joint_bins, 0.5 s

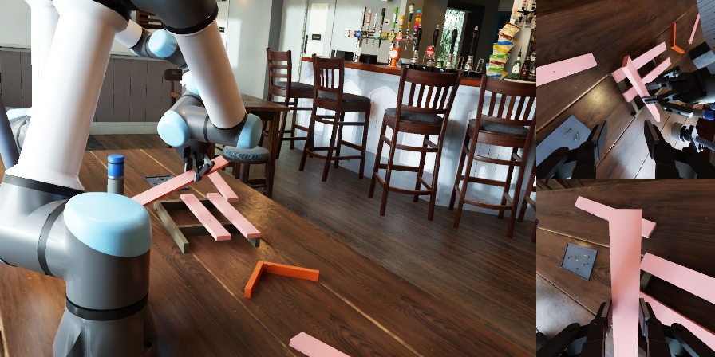R joints 39 22 113 161 75 26, 428 128 876, 17 46 -87, 32 -86 -40, 34. L joints -14 1 114 92 61 125, 482 264 952, -21 -56 -80, -52 -64 57, 50. Camera -118 -1096 1239, 52 81 -27, 85 -52 10

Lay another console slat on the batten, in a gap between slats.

134 118 126 90 144 63 60 150 142 112 157 151 96 151
